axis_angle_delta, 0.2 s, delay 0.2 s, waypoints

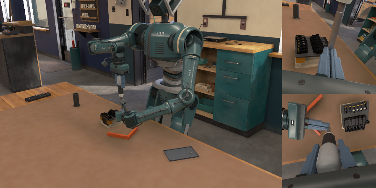R 384 22 269, -1 0 -100, 2 -100 0, 35. L 387 32 115, -40 -90 -16, -91 41 0, 1. Base. Camera 1211 1233 722, -59 -74 -33, -77 63 -3

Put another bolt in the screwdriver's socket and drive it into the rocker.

right position: 0.0 0.0 0.1; rotation: -0.05 -1.00 -0.04 0.5; gripper: 0.0
left position: 0.0 0.0 0.2; rotation: -0.97 0.17 0.20 0.5; gripper: 0.0
base: -0.1 0.0 0.0
